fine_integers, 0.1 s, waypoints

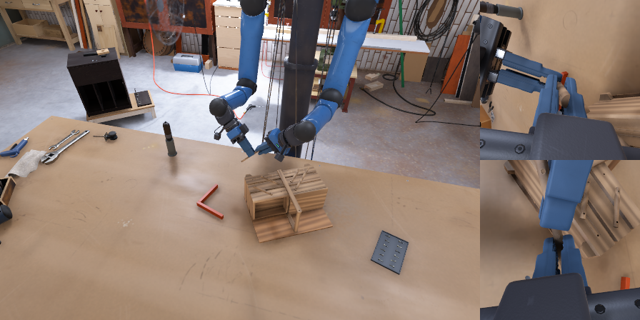R 524 -108 188, 24 66 -71, 94 4 35, 9. L 519 -71 206, -17 -73 -67, 7 66 -74, 9. Base. Camera 1397 104 948, -72 -21 -67, -27 96 -1
52422,-10802,18804,-17271,-20574,-10393,914,51887,-7052,20641,-2039,-27529,12213,862,0,0,0

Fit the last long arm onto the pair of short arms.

52460,-10811,18805,-17300,-20541,-10415,684,51799,-7048,20618,-2068,-27524,12098,2562,-1,-38,0
